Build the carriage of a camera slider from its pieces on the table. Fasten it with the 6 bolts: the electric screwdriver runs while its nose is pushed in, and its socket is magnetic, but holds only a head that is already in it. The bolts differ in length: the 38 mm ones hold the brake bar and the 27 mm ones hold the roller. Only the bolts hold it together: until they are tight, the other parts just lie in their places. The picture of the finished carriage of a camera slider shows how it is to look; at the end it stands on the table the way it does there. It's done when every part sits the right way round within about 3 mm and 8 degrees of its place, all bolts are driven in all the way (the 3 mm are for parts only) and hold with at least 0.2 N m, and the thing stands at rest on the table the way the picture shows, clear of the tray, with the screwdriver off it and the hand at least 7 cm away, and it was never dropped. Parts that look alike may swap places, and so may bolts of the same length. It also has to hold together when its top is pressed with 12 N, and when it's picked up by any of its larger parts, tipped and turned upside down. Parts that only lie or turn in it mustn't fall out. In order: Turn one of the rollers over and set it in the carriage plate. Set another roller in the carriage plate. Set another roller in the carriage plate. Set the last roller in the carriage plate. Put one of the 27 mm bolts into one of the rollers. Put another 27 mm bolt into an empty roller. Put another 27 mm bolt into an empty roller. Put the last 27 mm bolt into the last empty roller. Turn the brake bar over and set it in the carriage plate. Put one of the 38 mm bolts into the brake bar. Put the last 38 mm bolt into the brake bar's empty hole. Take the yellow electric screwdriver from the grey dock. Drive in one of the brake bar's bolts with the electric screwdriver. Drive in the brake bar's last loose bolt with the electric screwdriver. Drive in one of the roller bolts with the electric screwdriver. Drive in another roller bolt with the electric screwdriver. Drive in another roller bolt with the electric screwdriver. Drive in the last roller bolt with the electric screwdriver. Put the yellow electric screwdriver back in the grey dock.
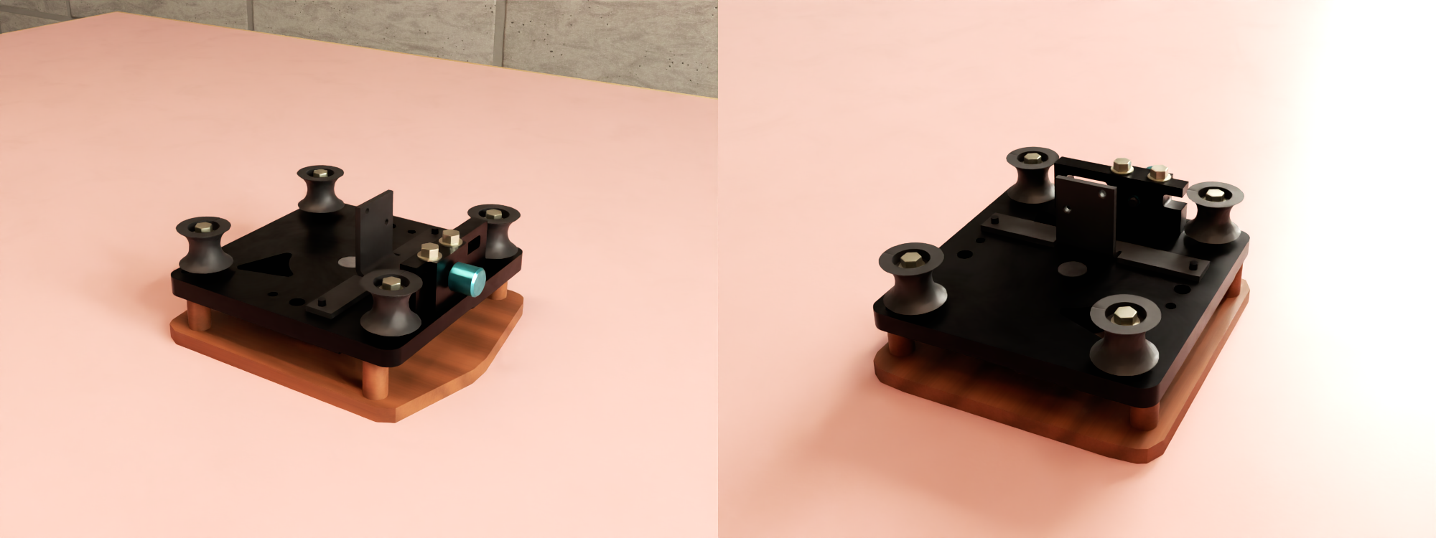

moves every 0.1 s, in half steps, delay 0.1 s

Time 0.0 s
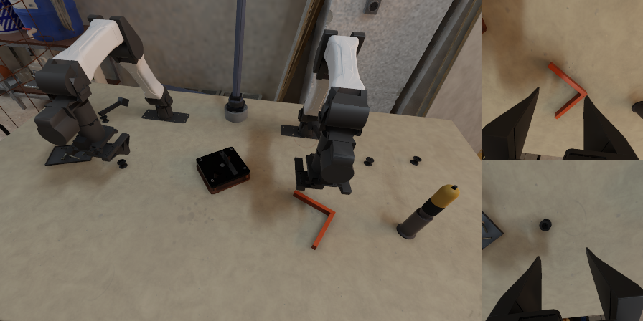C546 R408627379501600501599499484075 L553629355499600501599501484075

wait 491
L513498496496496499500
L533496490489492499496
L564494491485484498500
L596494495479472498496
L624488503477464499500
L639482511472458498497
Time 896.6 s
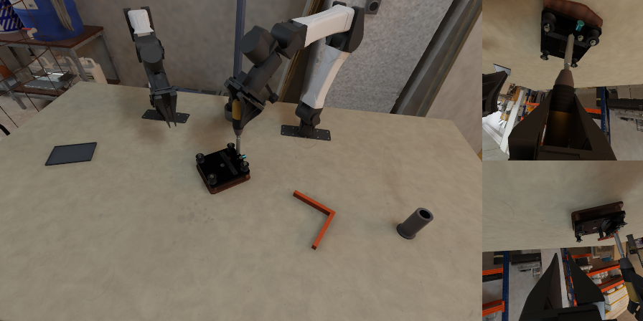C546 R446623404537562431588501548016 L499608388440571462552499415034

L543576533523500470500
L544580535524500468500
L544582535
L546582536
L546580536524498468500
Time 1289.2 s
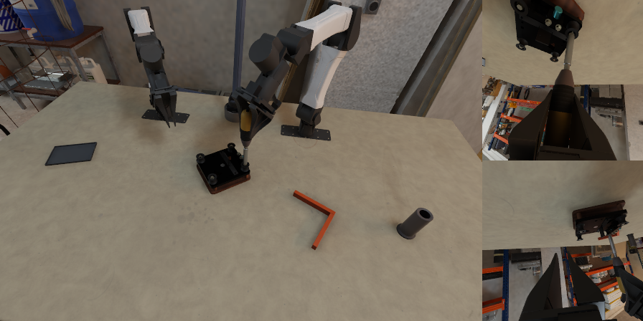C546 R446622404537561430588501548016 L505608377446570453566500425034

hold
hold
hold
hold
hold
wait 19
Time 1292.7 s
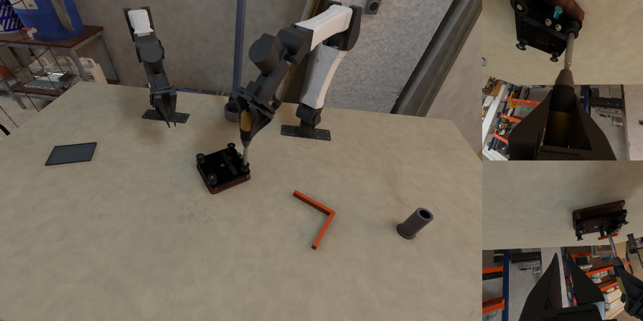C546 R446622404537561430588501548016 L505608377446570453566500425034

L516544512513500486500
L525560520517500480500
L531572526522502475500
L537576533523502472500
L540576536525502472500
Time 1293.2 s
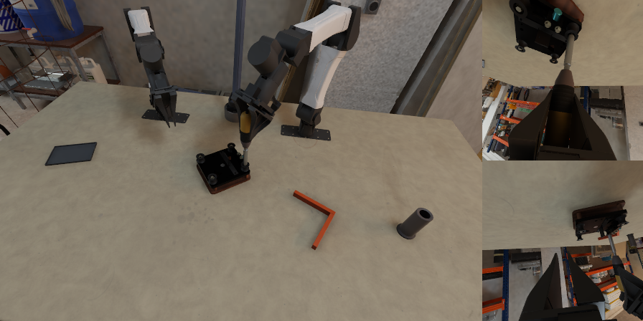C546 R446622404537561430588501548016 L505610377447571453566500425034

hold
L539576534
L539578534
hold
hold
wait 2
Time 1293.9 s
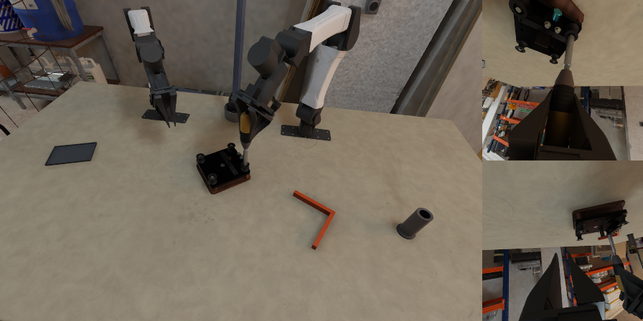C546 R446622404537561430588501548016 L505610377447571454566500425034

hold
hold
hold
hold
hold
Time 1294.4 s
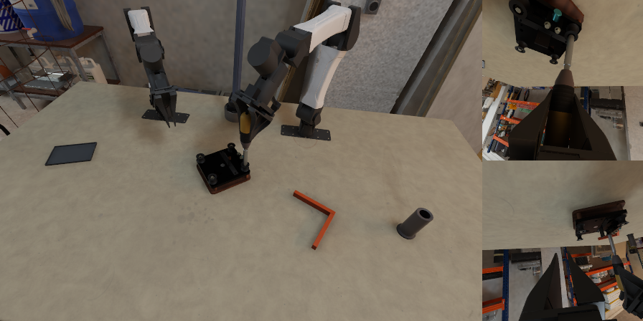C546 R446622404537561430588501548016 L505611377447571454566500425034

hold
hold
hold
hold
L540574536525500472500
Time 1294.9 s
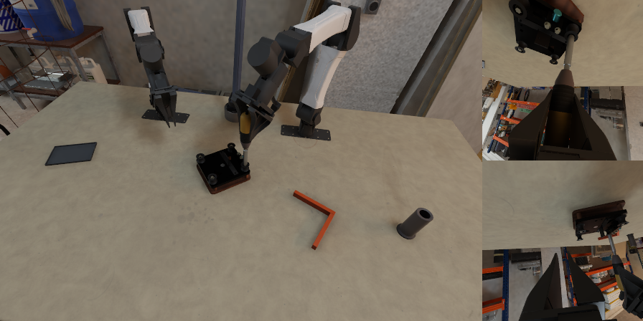C546 R446622404537561430588501548016 L505611377447571454566500425034

L542578536
L544578537524500470500
L545576539
L545572539523500472500
L545570541
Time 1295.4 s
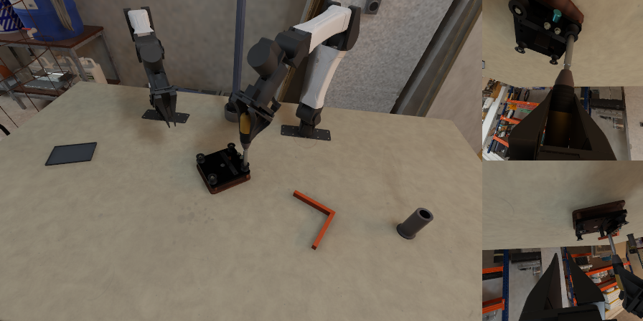C546 R446622404537561430588501548016 L505611377448572454566499425034

hold
L546568543
L546568543
L546570543523500472500
hold
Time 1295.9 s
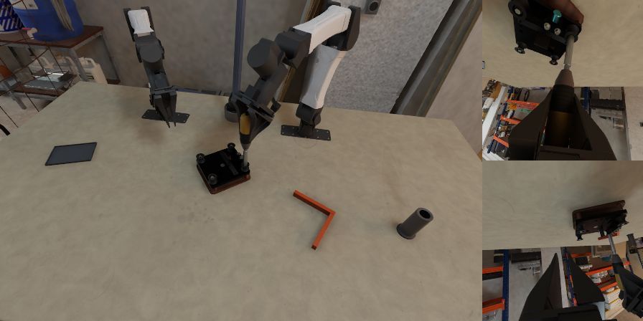C546 R446622404537561430588501548016 L505611377447572454565499424034

L548570544
L548572544
hold
L548572544524500470500
L548574544
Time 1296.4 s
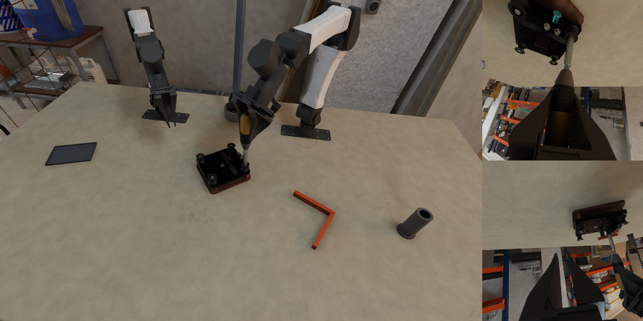C546 R446622404537561430588501548016 L505611377447571454565499424034

hold
L549576546
hold
L549576546
L552576547
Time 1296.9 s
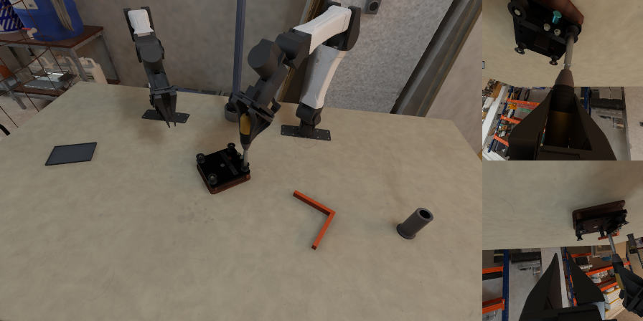C546 R446622404537561430588502548016 L505612377447571454565499424034

hold
L552576547526500469500
hold
L550578548
hold
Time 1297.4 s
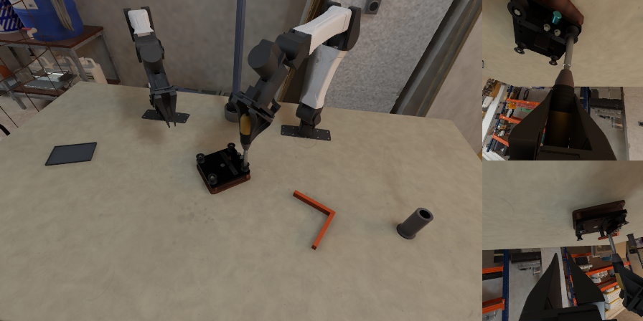C546 R446622404537561430588502548016 L505612377447571453566499425034

L550580550
L550580550528502467500
hold
L550580550
hold
L552582549
hold
L553584551
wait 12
L542562544523504472500
L523524529514504485500
L506488515503506497500
L489454499492506507500
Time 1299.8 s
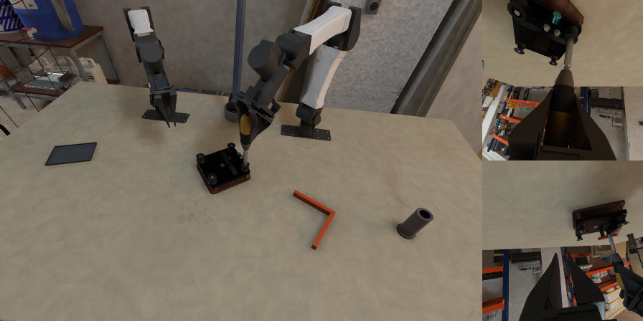C546 R446622404537561430588502548016 L505612377447571453566499425034

L481434491484506515500
L477424484480506518500
L473412479475506522500
L470400476472504525500
L467398472472504527500
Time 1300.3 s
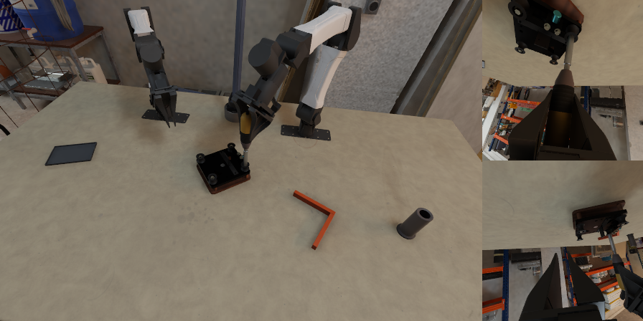C546 R446622404537561430588502548016 L505611377446570453565499424034

L466400468
L467402466474502524500
L466406464
hold
L473424471
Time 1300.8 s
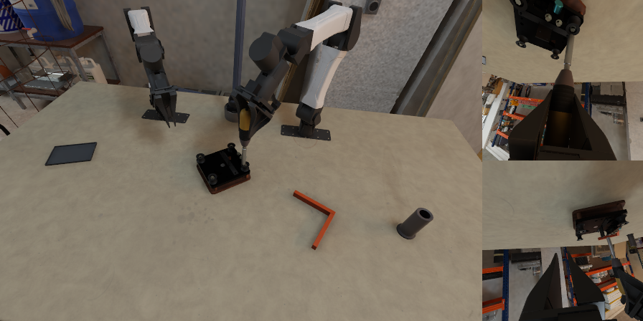C546 R446622404537561430588502548016 L504606376444567451565499424034

L476430474
L478428475
L478428475480502518500
hold
hold
